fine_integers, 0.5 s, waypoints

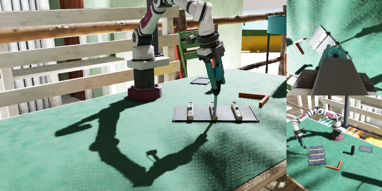R 518 -72 159, 2 29 -96, -11 -95 -29, 27. Camera 1165 -850 396, -78 56 -26, 60 80 -5
51811,-7215,15945,-28372,1638,-74,2679

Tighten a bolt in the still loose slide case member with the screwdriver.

52470,-7020,16749,-28581,1564,-634,45
